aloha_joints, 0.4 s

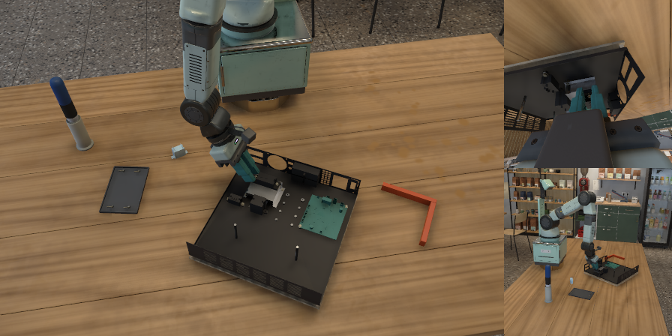R joints 17 52 -9 128 95 37 6, 372 -82 61, 24 43 -87, -85 53 3, 15. Camera 1050 -164 892, -64 8 -76, 15 99 -2
[0.293, 0.908, -0.161, 2.229, 1.651, 0.640, 0.102, 0.16]

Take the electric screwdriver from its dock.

[0.297, 0.819, -0.190, 2.259, 1.537, 0.647, 0.168, 0.59]
